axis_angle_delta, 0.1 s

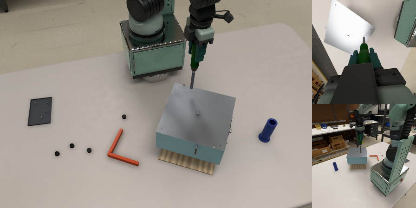R 358 51 402, 1 -1 -100, -99 -13 -1, 34. Camera 1046 -285 1085, -60 17 -78, 27 96 0

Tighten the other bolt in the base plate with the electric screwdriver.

position: -2.2 0.1 -1.0; rotation: 0.26 0.96 0.12 0.2; gripper: 0.0
